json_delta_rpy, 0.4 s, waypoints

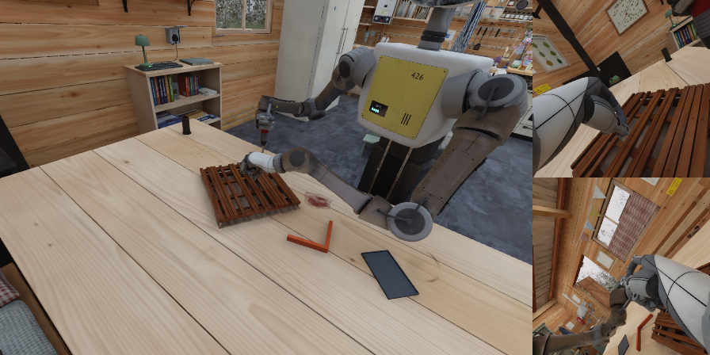R 375 -284 249, -17 97 18, 97 13 20, 0, tips 25 84 119, 26 83 97, 6 36 62, -12 33 59. L 552 -213 97, 21 -40 -89, -55 70 -45, 0, tips 19 -46 122, 20 -57 123, 7 -47 74, -11 -44 66. Base. Camera 942 409 605, -50 -65 -57, -83 56 9

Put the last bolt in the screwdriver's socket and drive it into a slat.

{"right": {"position": {"x": 0.0, "y": 0.2, "z": -4.0}, "rotation": {"roll": -0.3, "pitch": 0.0, "yaw": 0.0}, "thumb": {"thumb_x": 2.8, "thumb_y": 11.9, "thumb_z": -10.0}, "index": {"index_x": -0.3, "index_y": -5.8, "index_z": -1.4}, "middle": {"middle_x": -0.1, "middle_y": 3.0, "middle_z": -1.6}, "ring": {"ring_x": -0.2, "ring_y": 2.8, "ring_z": -2.9}}, "left": {"position": {"x": 0.1, "y": 0.0, "z": -0.1}, "thumb": {"thumb_x": 1.3, "thumb_y": -1.8, "thumb_z": -0.4}, "index": {"index_x": 0.2, "index_y": 1.6, "index_z": -0.9}, "middle": {"middle_x": -0.1, "middle_y": -0.2, "middle_z": 0.3}, "ring": {"ring_x": 0.0, "ring_y": 0.0, "ring_z": 0.1}}, "base": {"forward": -0.1, "left": 0.0, "turn_left": 0.0}}
